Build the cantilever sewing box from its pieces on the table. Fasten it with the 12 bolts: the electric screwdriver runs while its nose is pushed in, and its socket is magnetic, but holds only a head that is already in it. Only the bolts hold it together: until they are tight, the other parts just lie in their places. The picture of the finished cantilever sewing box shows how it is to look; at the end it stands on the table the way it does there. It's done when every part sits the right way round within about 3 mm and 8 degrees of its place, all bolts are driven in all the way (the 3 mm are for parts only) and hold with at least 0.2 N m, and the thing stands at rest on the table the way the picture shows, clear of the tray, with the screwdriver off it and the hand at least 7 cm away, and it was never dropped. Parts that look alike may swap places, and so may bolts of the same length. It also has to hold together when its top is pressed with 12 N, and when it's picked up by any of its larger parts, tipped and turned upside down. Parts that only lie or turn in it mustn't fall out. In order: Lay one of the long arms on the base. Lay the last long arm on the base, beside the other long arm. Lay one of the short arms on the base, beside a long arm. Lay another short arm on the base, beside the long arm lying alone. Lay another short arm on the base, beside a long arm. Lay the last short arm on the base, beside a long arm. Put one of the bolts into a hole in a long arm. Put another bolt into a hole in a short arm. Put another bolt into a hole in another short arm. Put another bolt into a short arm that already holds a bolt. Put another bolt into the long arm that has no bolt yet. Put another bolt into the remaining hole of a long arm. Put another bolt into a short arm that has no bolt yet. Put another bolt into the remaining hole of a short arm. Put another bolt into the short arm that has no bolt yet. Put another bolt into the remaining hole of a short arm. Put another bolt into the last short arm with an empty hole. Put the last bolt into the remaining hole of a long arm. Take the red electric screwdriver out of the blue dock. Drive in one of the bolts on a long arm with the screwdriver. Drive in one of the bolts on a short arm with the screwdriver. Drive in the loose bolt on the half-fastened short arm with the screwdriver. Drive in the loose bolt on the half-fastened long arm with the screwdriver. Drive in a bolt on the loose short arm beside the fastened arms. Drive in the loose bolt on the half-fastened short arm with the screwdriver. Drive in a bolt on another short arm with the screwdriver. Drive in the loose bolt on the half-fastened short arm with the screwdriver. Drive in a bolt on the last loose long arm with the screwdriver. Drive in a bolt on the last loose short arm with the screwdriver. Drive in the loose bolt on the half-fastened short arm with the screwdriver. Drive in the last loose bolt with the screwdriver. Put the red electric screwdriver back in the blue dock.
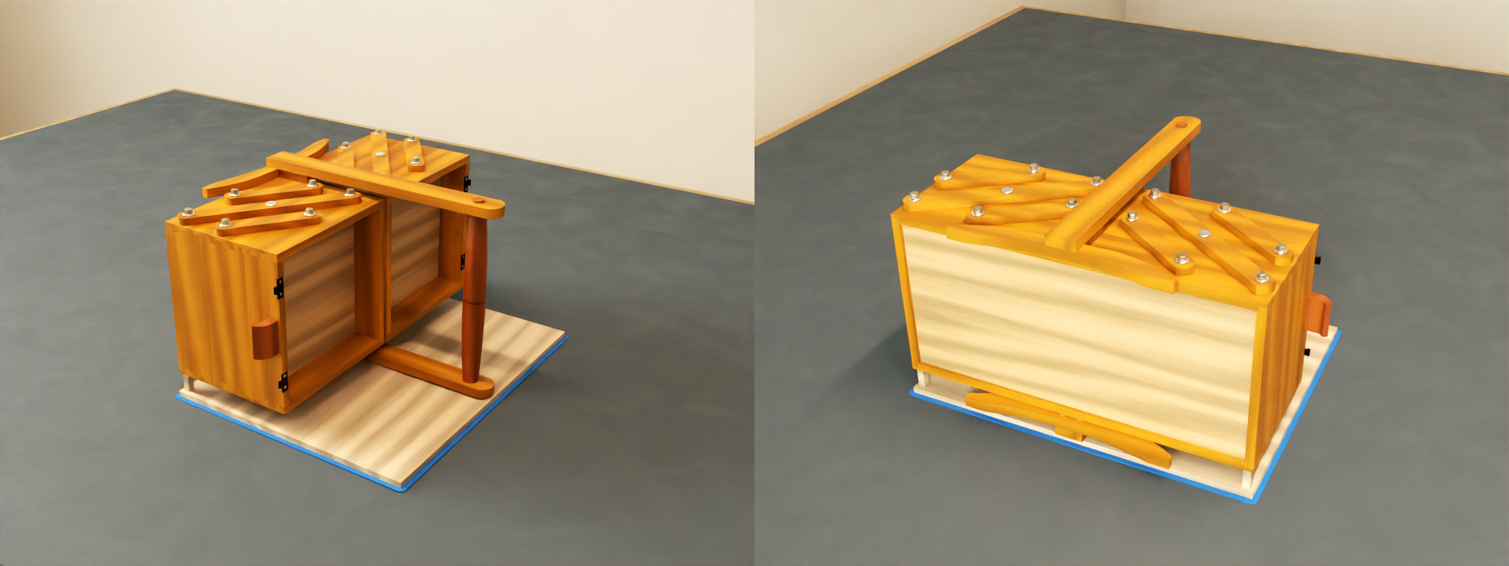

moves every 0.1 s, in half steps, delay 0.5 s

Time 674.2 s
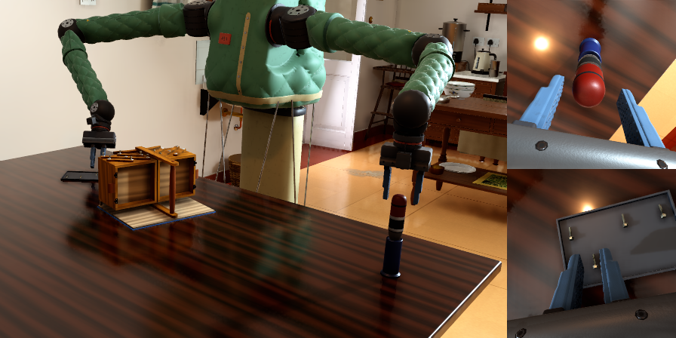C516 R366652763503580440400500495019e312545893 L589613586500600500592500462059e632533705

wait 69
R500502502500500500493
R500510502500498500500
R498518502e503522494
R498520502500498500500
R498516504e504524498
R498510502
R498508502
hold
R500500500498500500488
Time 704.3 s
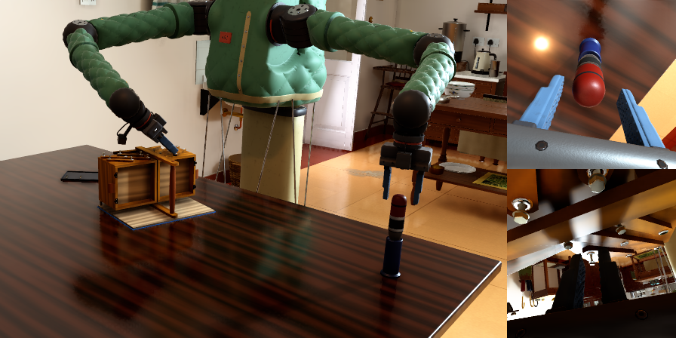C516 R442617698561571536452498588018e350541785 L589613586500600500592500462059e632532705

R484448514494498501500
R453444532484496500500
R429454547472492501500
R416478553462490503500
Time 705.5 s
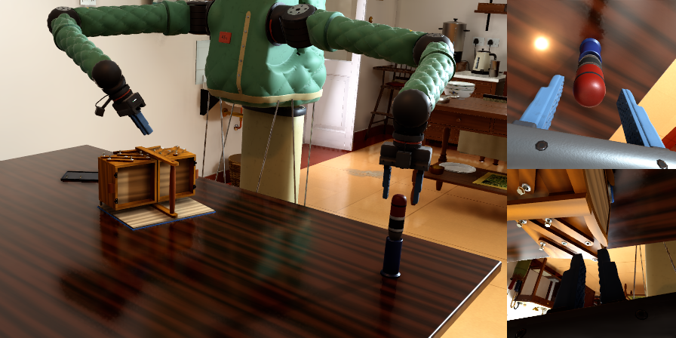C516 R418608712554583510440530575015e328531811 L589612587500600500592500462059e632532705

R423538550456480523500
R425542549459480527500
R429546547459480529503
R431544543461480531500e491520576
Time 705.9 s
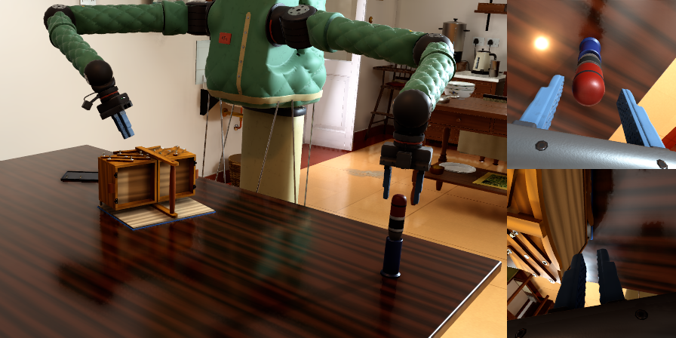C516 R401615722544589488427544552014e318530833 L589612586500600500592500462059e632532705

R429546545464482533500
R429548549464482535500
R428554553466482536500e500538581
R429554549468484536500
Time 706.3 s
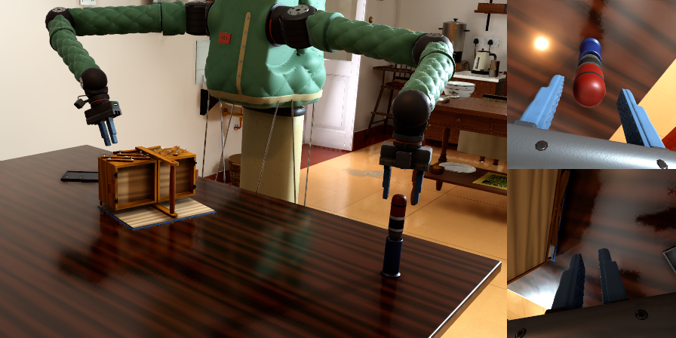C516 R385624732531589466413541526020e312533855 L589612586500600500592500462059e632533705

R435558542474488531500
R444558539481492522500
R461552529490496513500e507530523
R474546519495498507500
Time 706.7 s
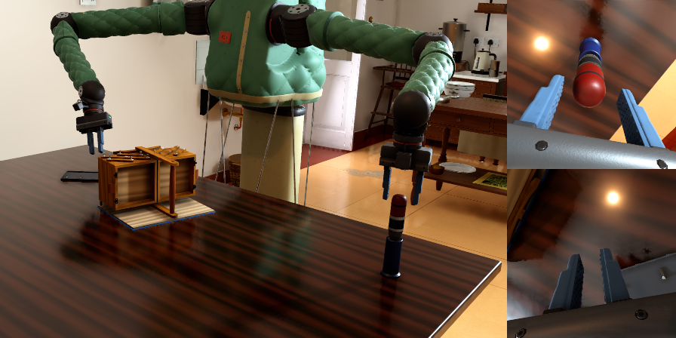C516 R370634741517583446403522504020e311538875 L589613586500600500592500462059e632532705

R487530510
R495514507
R498500502
hold
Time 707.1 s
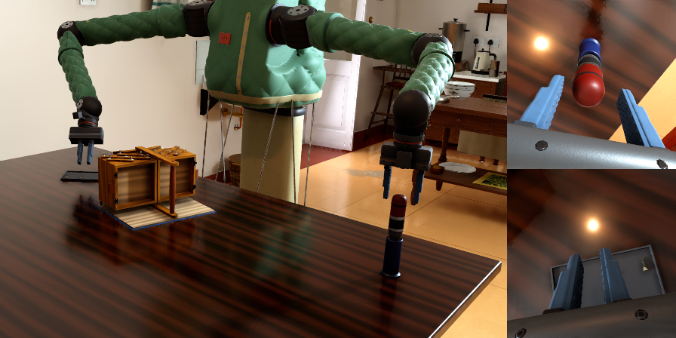C516 R357647750506575434400502493020e312547890 L589612586500600500592500462059e632533705

hold
hold
hold
hold
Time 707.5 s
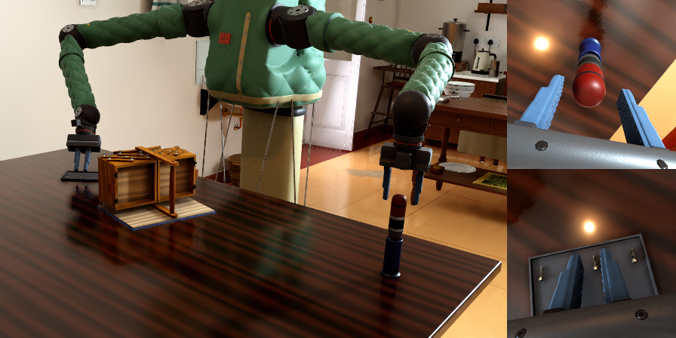C516 R355652751505574433400500493020e313551893 L589613586500600500592500462059e632533705

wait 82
R500500504500500500492
R498508504
R498516502
R500518502
R500516502
R500510502
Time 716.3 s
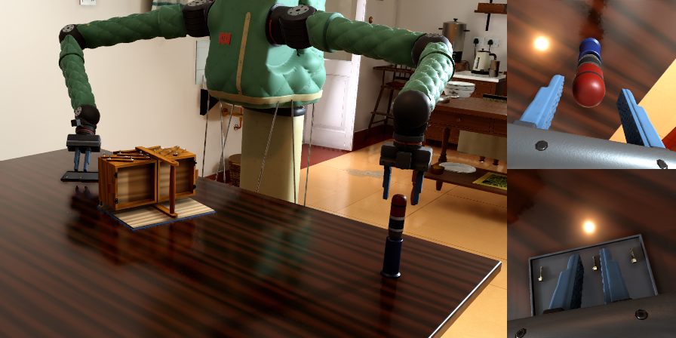C516 R355652751505574433400500493020e313551893 L589613586500600500592500462059e632533705

R500506502
hold
hold
R500498502500500500488
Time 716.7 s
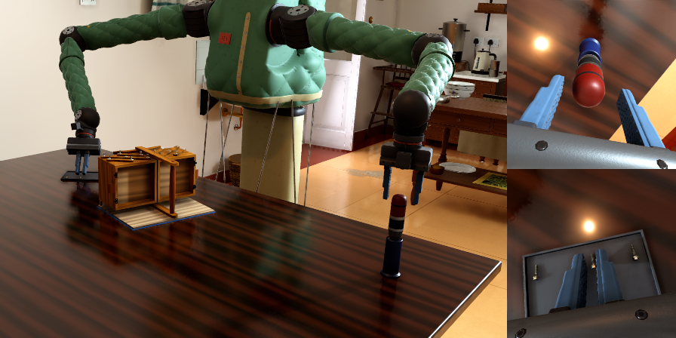C516 R355656752505574433400500493012e314553892 L589613586500600500592500462059e632533705

hold
hold
hold
hold
hold
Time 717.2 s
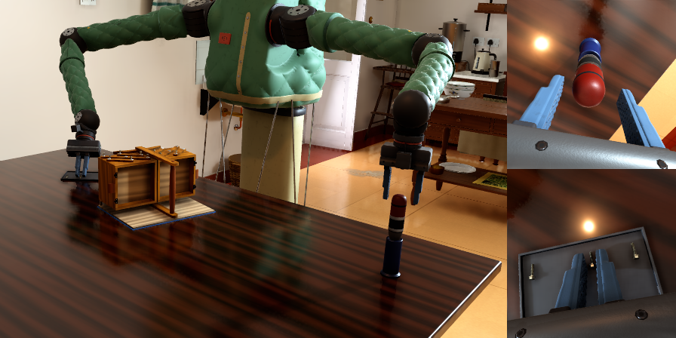C516 R355657752505574433400500493012e314554892 L589613586500600500592500462059e632533705

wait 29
R502490502
R508472499e496486484
R519450494503498506500
R538434483508494517500
R556430477516488528500e489464423
R565430468523484538500
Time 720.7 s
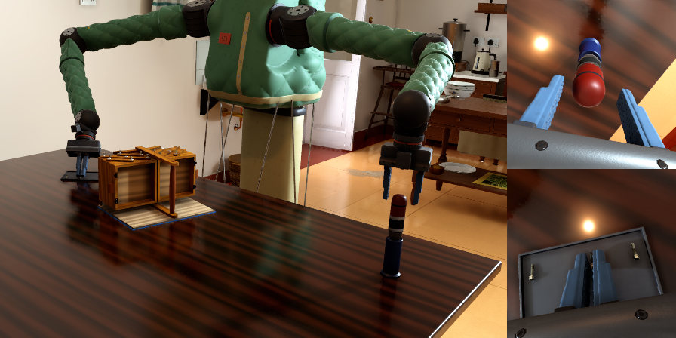C516 R355657751505574433400500493006e314554892 L589613586500600500592500462059e632533705

R566434466527480543500e495446362
R567438468531478543500
R567438470535478542500
R569442472537478540500e525432328
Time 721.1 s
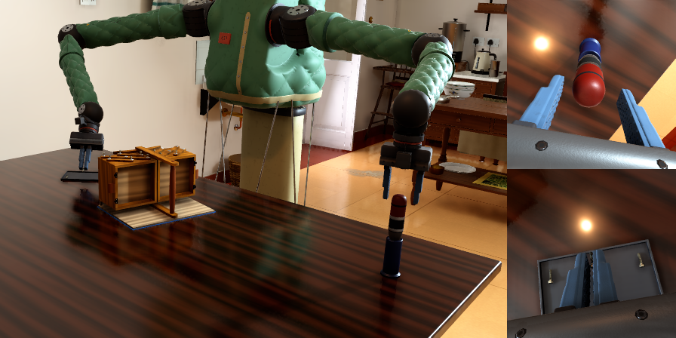C516 R359649749502576435401495491006e313550889 L589613586500600500592500462059e632533705

R573440469537476538500 Le487512490
R573442469541476535500
R573442467542476531500
R575450467544476529500
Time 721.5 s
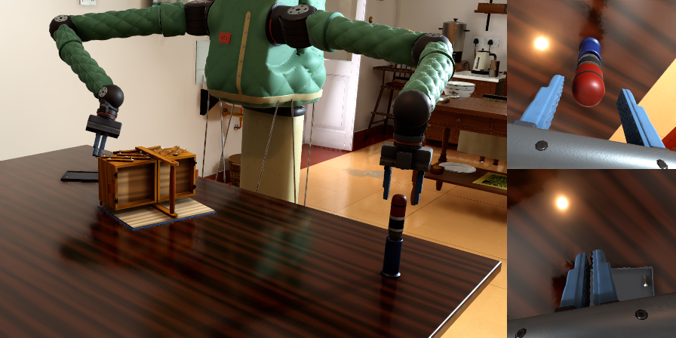C516 R373635742487585449408470474006e312539865 L589613586500600500592500462059e632533705

R578448462544476529500
R576456461545476525500
R578460460547476523500
R582462460549476520500
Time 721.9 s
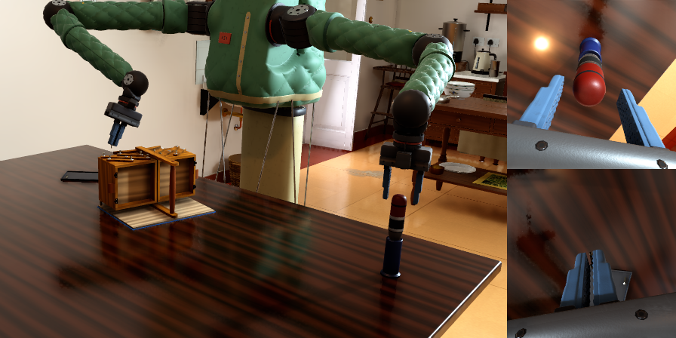C516 R388623735469590469425457450006e319523831 L589612586500600500592500462059e632533705

R584468462549478518500
R586478461546482515500
R584490462541484509500e623500401
R569512470529488507500e615488418
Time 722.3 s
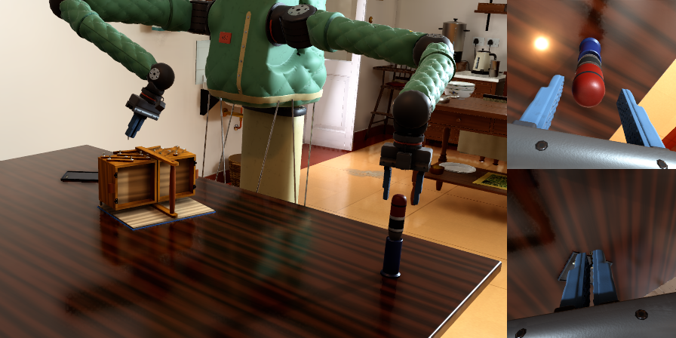C516 R403614727455589491444464425006e336512801 L589613586500600500592500462059e632533705

R546526478514494502500e586500443
R523532491 Le480508482
R506528499
R498512502498500500500
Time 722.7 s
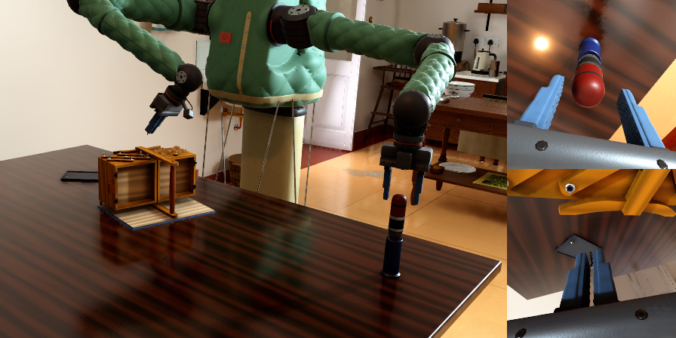C516 R421608718443581514461488409006e359507776 L590613586500600500592500462059e632532705

hold
hold
hold
R500498502
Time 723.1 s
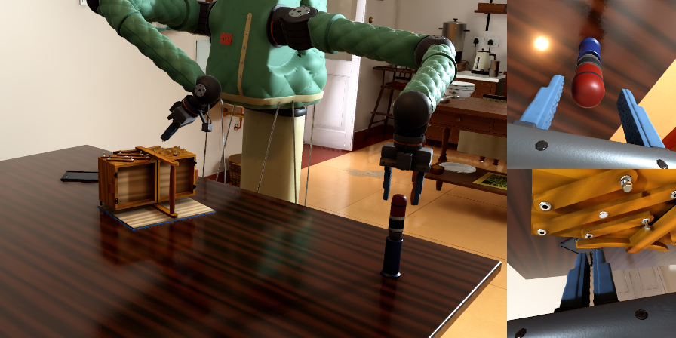C516 R432613713440577522466501406006e375506765 L590613586500600500592500462059e632533706

hold
hold
hold
hold
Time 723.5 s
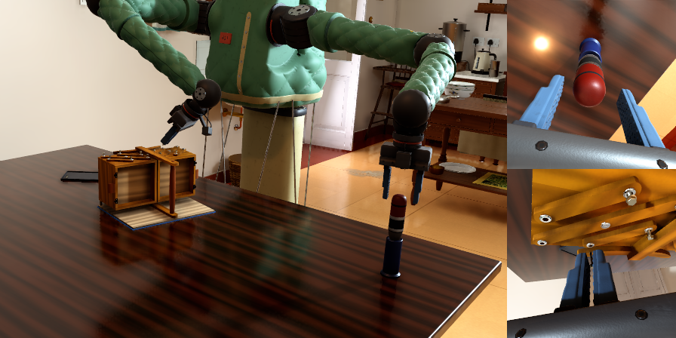C516 R432615713440577522466500406006e376507764 L589613586500600500592500462059e632532705

hold
hold
hold
hold
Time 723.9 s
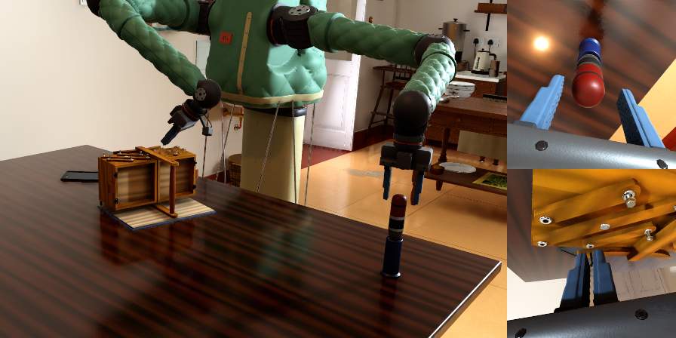C516 R432615713440577522466500406006e375507764 L589613586500600500592500462059e632532705

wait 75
R500498502
R500500502502500500500
R498504504
R498504504
R498502502
R500500502
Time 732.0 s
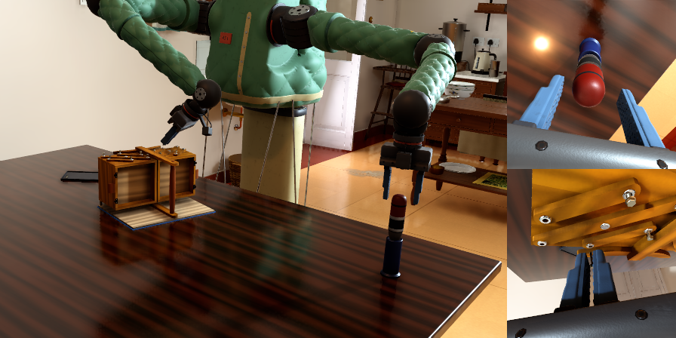C516 R432615713440577522466500406006e375507764 L589613586500600500592500462059e632532705

R498500502
R498500504
R500500502
hold
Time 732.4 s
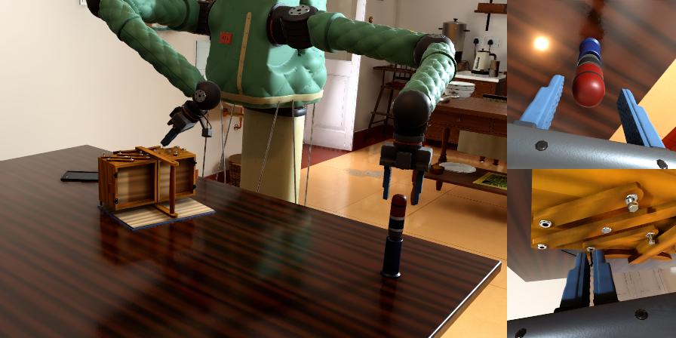C516 R432616713440577522466501406006e376508764 L589613586500600500592500462059e632532705

hold
R500498504
hold
R501498506
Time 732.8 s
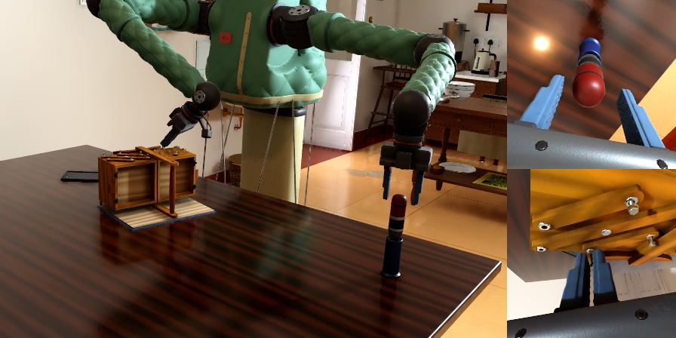C516 R432617713440577522466501406006e376509764 L589613586500600500592500462059e632532705

R500500504
R498502502
hold
hold
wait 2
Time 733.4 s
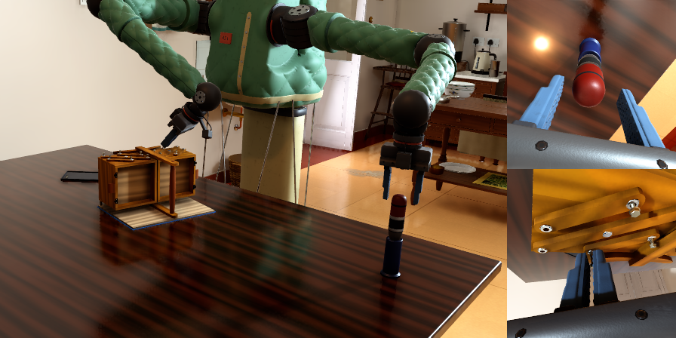C516 R432617713440577522466501406006e376509764 L589613586500600500592500462059e632532705

hold
hold
hold
hold
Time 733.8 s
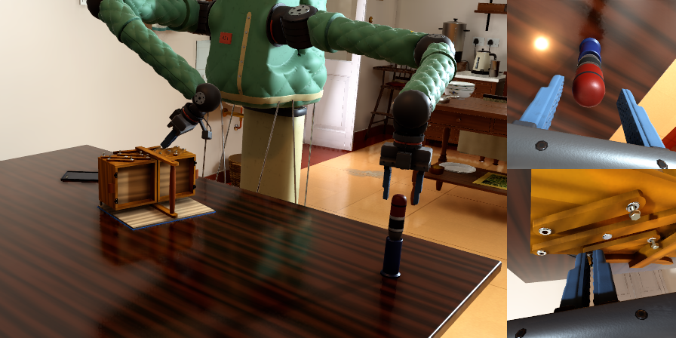C516 R432618713440577522466501406006e376509764 L589613586500600500592500462059e632532705

hold
hold
hold
hold
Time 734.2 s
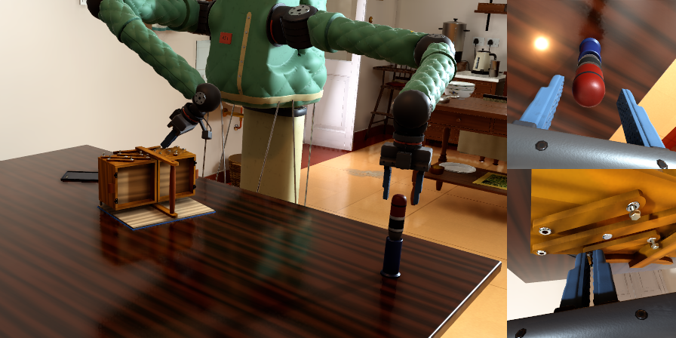C516 R432618713440577522466501406006e376509764 L589613586500600500592500462059e632532705

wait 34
R500498504500500500514
R500498504500500500504
hold
hold
hold
hold
R498496502
R495482505
R485464510498500500500
R458468521490504499500
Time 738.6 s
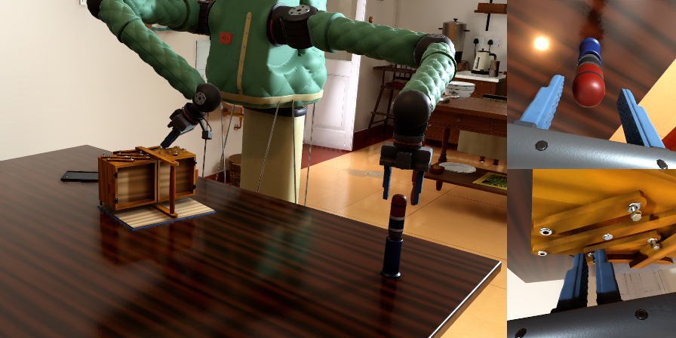C516 R432618713440577522466501406010e376510764 L589613586500600500592500462059e632532705

R427486533479508496500
R410504539469514494500
R408514537459518493503
R412520537454520489500
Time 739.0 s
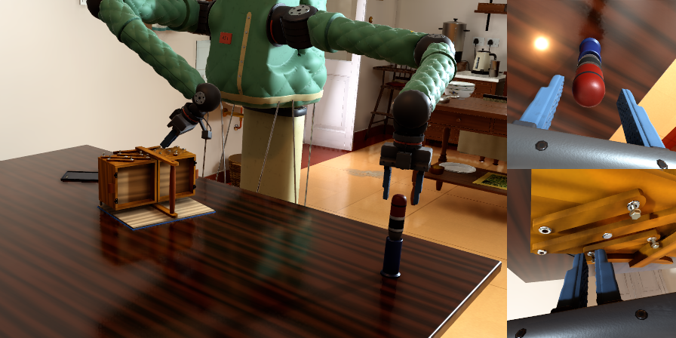C516 R432617713440577522466501406010e375509764 L589613586500600500592500462059e632532705

R412522539454520487505
R416522540456522485500
R418522540456522483500
R416526540455522481500
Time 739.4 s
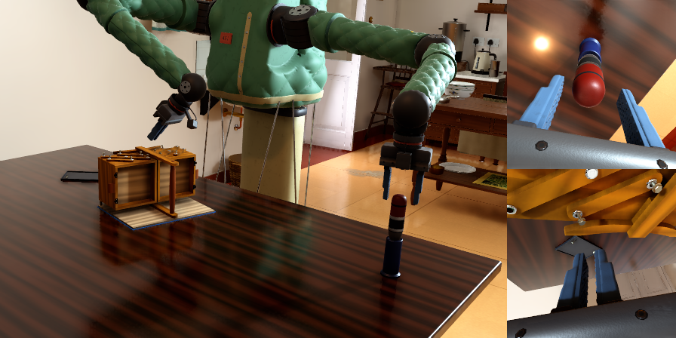C516 R419613718443581515461489409010e361504775 L589613586500600500592500462059e632532705

R416528540457522479503e420546622
R418532538459524477500
R416534538461524475500
R420536538462522472500e446560637
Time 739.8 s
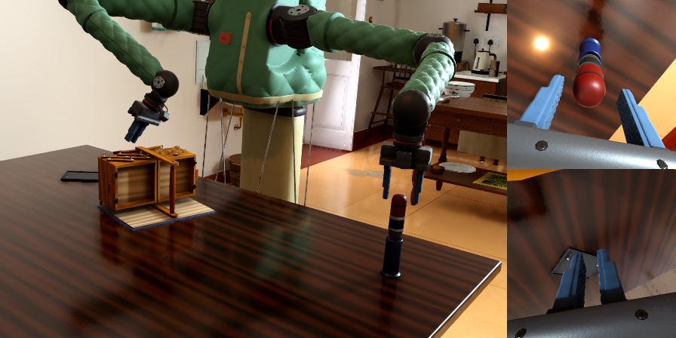C516 R400618726451587495446465423015e341505795 L589613586500600500592500462059e632532705

R418540538462522470500 Le482506484
R420542536464522468500
R420542536464522468505
R422552538468520466500
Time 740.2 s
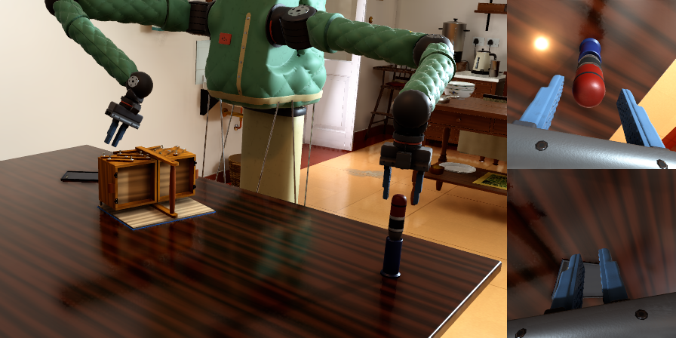C516 R382625734462589475428454448018e322514823 L589613586500600500592500462059e632533705

R421548534470520465500e496558615
R429548529477516473500
R441548525484508482497
R460542517491504489500
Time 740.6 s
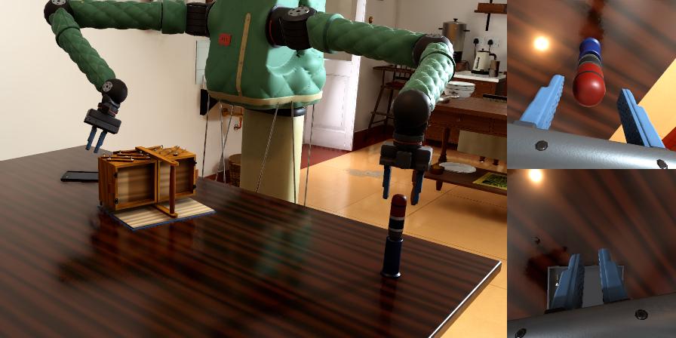C516 R365632741475586456412461473018e312526855 L589612586500600500592500462059e632532705

R477534511e502516500
R491520505
hold
R500500504
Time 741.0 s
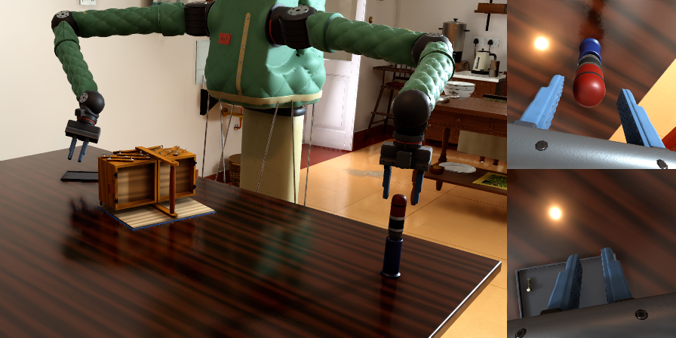C516 R349644748487580442403478492023e311538881 L589612587500600500592500462059e632533705

hold
hold
hold
hold
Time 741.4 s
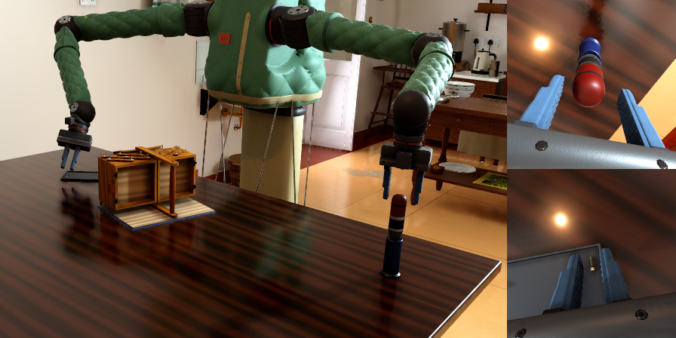C516 R343651750489579439402483495020e311542885 L589613586500600500592500462059e632533705

hold
hold
hold
hold
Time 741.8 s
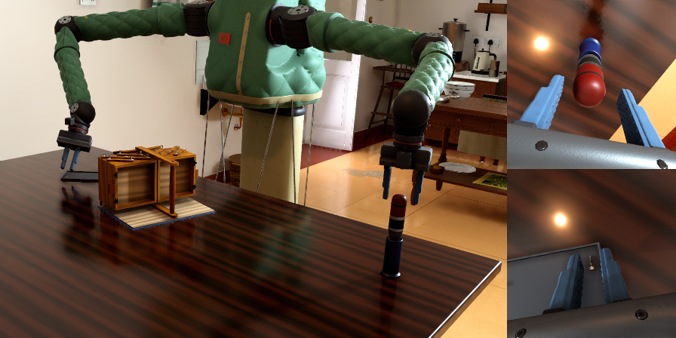C516 R343651750489579439402483495020e311542886 L589613586500600500592500462059e632533705

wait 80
R500504502500500500492
R500514502
R500520502500498500500
R498520502
R498516502
R500512502
R500506502
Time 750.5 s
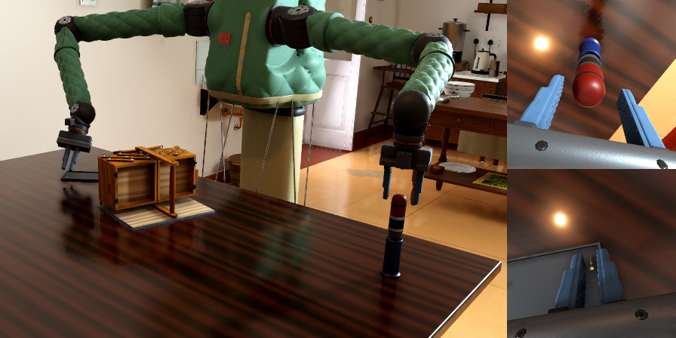C516 R343652750489579439402483495012e311542885 L589613586500600500592500462059e632533705

R500502502
hold
hold
R500500502500500500488
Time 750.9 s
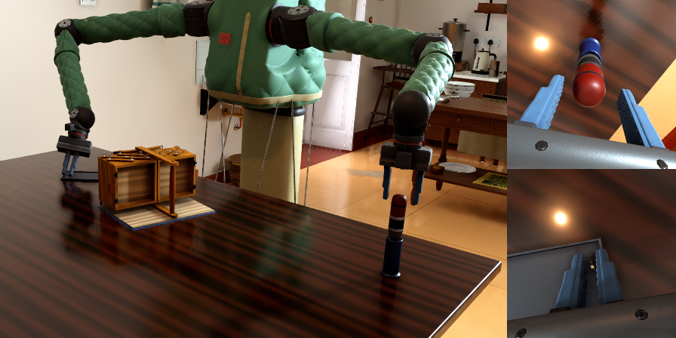C516 R343657750490579439402483494012e312545885 L589613586500600500592500462059e632533705

hold
hold
hold
hold
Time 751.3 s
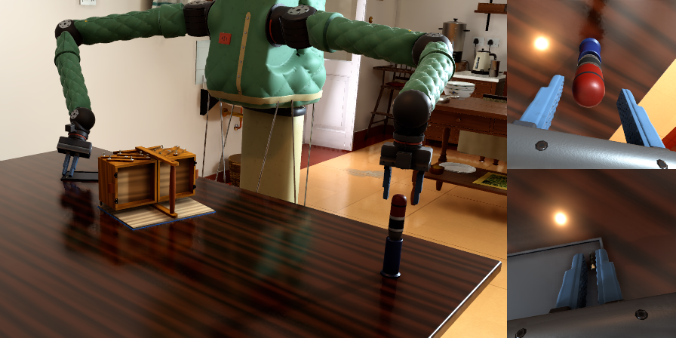C516 R343657750490579439402483494012e312546884 L589613586500600500592500462059e632533705

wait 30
R504482502e498488486
R514458500500502498500
R533436492501506490500e494468483
R557428487503512477500
R570428479506520467500
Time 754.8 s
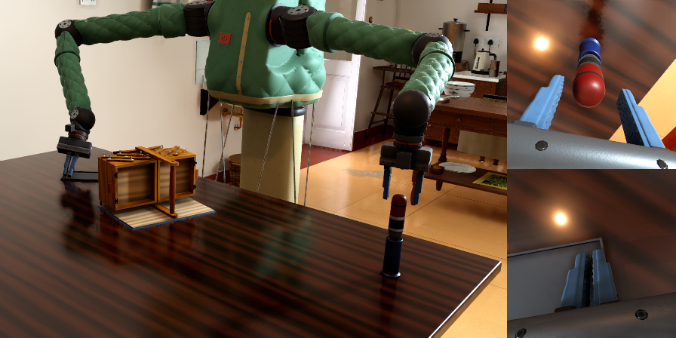C516 R343657750490579439402483494006e312546884 L589613586500600500592500462059e632533705

R572436477509526457500e497474458
R574442475510530452500
R572442475514530450500e500478450
R578446475516532452500
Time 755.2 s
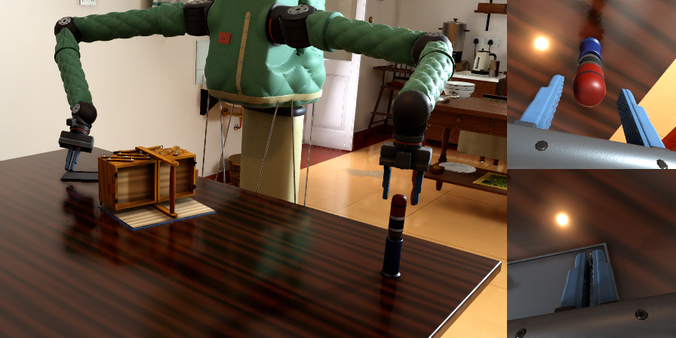C516 R347650749491579439401486496006e311542884 L589613586500600500592500462059e632533705

R578446475517532454500e501488441
R581452474521532455500
R581450472523532455500
R579450474523532457500e508496435
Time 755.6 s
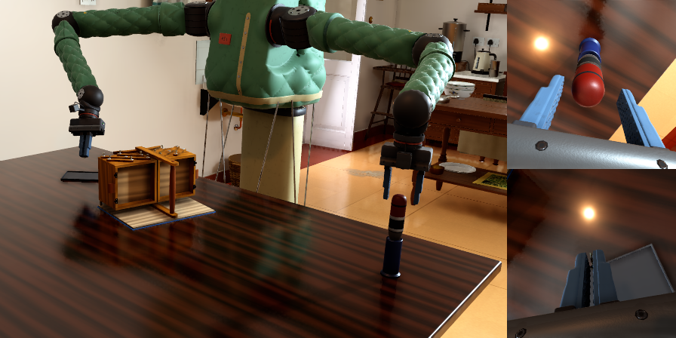C516 R361637744504583444402514514006e311537879 L589613586500600500592500462059e632533705

R580456478527532458500
R580458476529532460500
R585460472531532460500e515510424
R581460472532532462500 Le484510488
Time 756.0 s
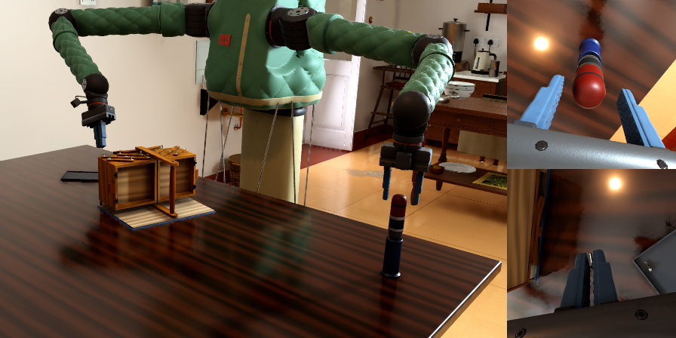C516 R378626738521586453419542540006e311535869 L589613586500600500592500462059e632534705

R583462472534532464500e519508421
R585468474538530465500
R585464472538530467500
R587472473540530467500
